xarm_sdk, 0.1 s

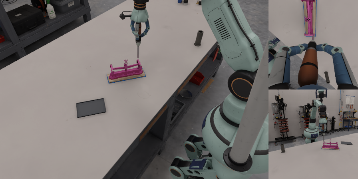R 554 -119 244, -1 6 -100, 39 -92 -6, 22, tips 0 -25 144, 15 8 142, -14 7 142. Base. Camera -14 659 836, 42 -54 -73, -79 -61 -1
arm.set_servo_cartesian([553.8, -118.8, 243.7, -176.5, -0.9, 22.7])
arm.set_gripper_position(133)
arm.move_thumb(0.0, -24.7, 144.2)
arm.move_index(14.9, 7.5, 142.2)
arm.move_middle(-14.3, 7.1, 141.7)
base.move(0.0, 0.0, 0.0)

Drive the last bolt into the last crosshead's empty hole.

arm.set_servo_cartesian([553.2, -118.0, 240.7, -176.5, -0.9, 22.7])
arm.set_gripper_position(43)
arm.move_thumb(0.0, 4.2, 127.3)
arm.move_index(-4.1, -8.6, 127.2)
arm.move_middle(5.7, -9.9, 125.7)
base.move(0.2, 0.0, 0.0)
